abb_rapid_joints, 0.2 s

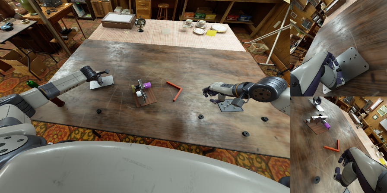R joints 48 82 -59 123 79 -47 1, 451 -290 154, 0 0 -100, 77 64 0, 6, tips 18 32 106, 18 62 108, 6 43 74, -10 40 66, -21 39 59. L joints 43 59 -61 89 33 -56 66, 592 425 14, 1 1 -100, -90 -44 -1, 11, tips 18 -29 107, 17 -66 108, 6 -44 74, -10 -40 66, -21 -39 59. Torso joints 682. Base. Head 8 57. Camera 119 10 620, 54 8 -84, 14 -99 0
T_ROB_R: MoveAbsJ [47.7,81.7,-58.8,123.2,78.6,-47.3,1.0], vmax, fine, tool0;
T_ROB_R: g_MoveTo 6.3;
T_ROB_R: Set_thumb [17.9,31.5,106.4];
T_ROB_R: Set_index [18.1,62.4,108.1];
T_ROB_R: Set_middle [6.1,43.2,74.5];
T_ROB_R: Set_ring [-9.9,40.0,65.8];
T_ROB_R: Set_little [-21.3,39.0,59.2];
T_ROB_L: MoveAbsJ [42.5,59.4,-60.9,88.5,32.6,-56.4,66.1], vmax, fine, tool0;
T_ROB_L: g_MoveTo 11.2;
T_ROB_L: Set_thumb [17.5,-28.6,106.5];
T_ROB_L: Set_index [17.4,-66.0,107.9];
T_ROB_L: Set_middle [6.1,-43.7,74.4];
T_ROB_L: Set_ring [-9.7,-40.1,65.8];
T_ROB_L: Set_little [-21.5,-39.2,59.3];
Set_torso [682.1];
Set_base [0.0,0.0,0.0];
Set_head [8.1,57.0];

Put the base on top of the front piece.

T_ROB_R: g_MoveTo 6.6;
T_ROB_R: Set_thumb [18.1,31.3,106.7];
T_ROB_R: Set_middle [6.1,43.3,74.7];
T_ROB_R: Set_ring [-10.0,39.9,65.6];
T_ROB_R: Set_little [-21.4,39.0,59.4];
T_ROB_L: MoveAbsJ [42.3,59.3,-60.9,88.2,32.4,-56.1,66.2], vmax, fine, tool0;
T_ROB_L: g_MoveTo 11.5;
T_ROB_L: Set_thumb [17.6,-28.5,106.5];
T_ROB_L: Set_index [17.5,-66.0,107.5];
T_ROB_L: Set_middle [6.0,-43.7,74.6];
T_ROB_L: Set_ring [-9.7,-40.3,66.0];
T_ROB_L: Set_little [-21.3,-39.2,59.4];
Set_base [0.0,0.1,0.0];
